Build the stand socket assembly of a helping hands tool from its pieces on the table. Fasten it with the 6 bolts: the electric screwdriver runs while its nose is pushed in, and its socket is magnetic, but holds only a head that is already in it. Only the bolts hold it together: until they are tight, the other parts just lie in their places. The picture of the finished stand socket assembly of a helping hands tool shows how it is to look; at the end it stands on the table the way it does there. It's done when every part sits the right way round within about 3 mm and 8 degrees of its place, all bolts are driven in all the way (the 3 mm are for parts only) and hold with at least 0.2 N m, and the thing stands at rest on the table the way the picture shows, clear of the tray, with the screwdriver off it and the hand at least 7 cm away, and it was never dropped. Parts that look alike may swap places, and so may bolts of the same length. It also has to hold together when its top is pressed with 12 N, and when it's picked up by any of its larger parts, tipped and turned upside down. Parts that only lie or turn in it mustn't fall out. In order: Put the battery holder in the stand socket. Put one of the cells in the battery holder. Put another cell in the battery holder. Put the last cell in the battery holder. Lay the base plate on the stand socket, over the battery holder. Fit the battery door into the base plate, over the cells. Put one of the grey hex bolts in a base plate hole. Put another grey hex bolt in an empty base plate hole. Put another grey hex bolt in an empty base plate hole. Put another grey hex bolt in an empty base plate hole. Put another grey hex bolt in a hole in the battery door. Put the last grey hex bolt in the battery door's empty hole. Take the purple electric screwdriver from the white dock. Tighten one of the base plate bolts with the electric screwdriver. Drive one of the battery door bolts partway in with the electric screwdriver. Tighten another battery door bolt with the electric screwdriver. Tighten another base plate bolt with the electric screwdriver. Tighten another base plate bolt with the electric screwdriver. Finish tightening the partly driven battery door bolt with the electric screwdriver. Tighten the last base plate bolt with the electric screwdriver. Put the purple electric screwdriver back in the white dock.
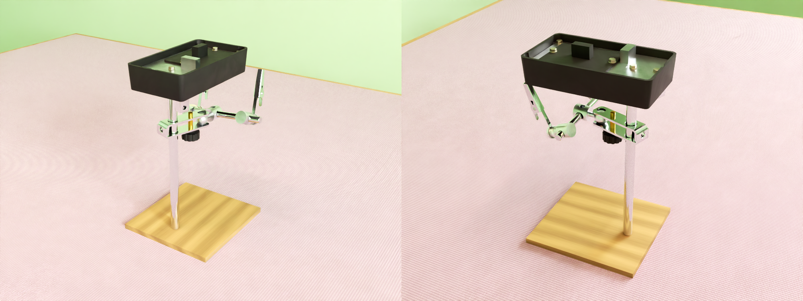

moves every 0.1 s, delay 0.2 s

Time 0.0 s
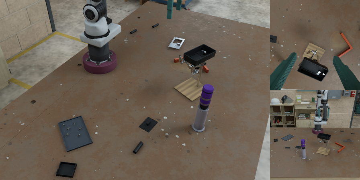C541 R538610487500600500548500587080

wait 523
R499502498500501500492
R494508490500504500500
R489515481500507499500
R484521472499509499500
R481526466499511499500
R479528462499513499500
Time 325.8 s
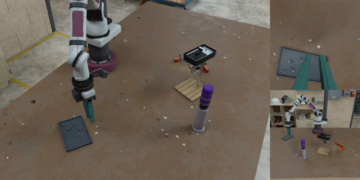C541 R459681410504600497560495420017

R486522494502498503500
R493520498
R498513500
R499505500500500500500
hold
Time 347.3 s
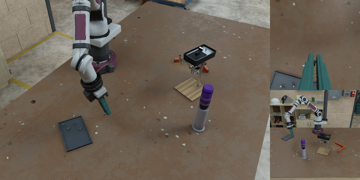C541 R482674422529595514564492423005

R547474529512497484500
R546473529513496484500
R546473529514496484500
R545472529515496485500
R545472529515496485500
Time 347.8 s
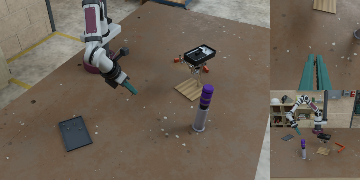C541 R506661436551579534566489425005

R544472529516495486500
R544473529516495487500
R544473530516495487500
R544473531517495488500
R542475530516495489500
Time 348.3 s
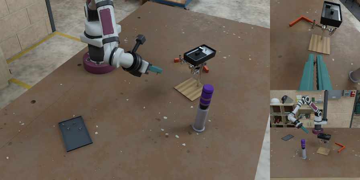C541 R529646452563553557570494429005

R538477527515496490500
R534482525514496492500
R530487522512496493500
R521497516509498495500
R512507509505499497500
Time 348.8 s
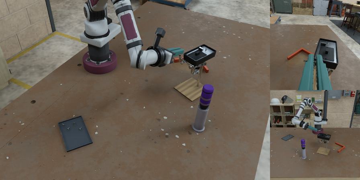C541 R549635466563526573576500435005

R505509504
R501505501501500500500
hold
R500500500
hold
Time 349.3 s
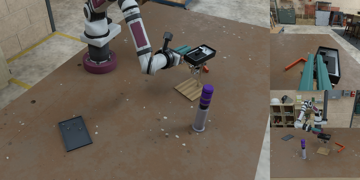C541 R554637469563518575577502436005

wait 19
R500503500
R500506500
R500507500
R500506500
R500504500
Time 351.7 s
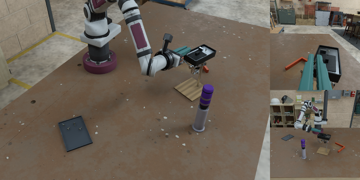C541 R554639469563518575577502436005

R500503500
R500502500
R500502500
hold
R500501500
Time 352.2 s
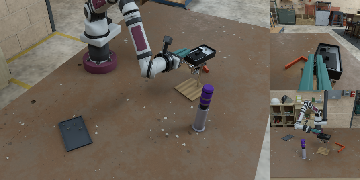C541 R554640470563519575577502436005

R500501500
hold
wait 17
R500500500500500500514
R500500500500500500506
hold
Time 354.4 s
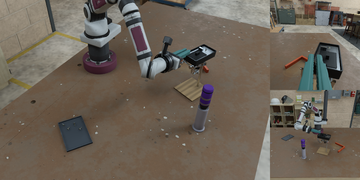C541 R554641470563519575577502436005

hold
hold
hold
hold
hold
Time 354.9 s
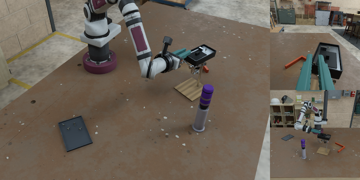C541 R554641470563519575577502436011

hold
hold
hold
hold
hold
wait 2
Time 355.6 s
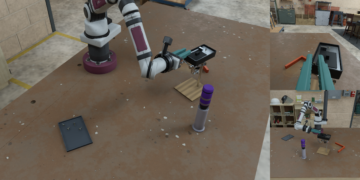C541 R554641470563519575577502436011

hold
hold
hold
hold
hold
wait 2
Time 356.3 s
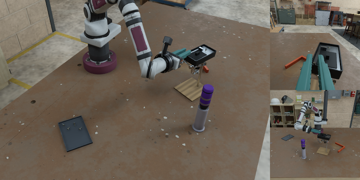C541 R554641470563519575577502436011

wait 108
R497495498498500499500
R493488495496500499506
R482490489491501499500
R469502481484502498500
R459512476479502498500
R454518475477501498500
R453520475475499500500
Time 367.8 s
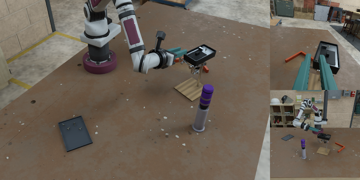C541 R544639464566530570575488435017

R452522475474498501500
R451523476474497502500
R450524477474495504500
R450525478474494506500
R449525477474493507500
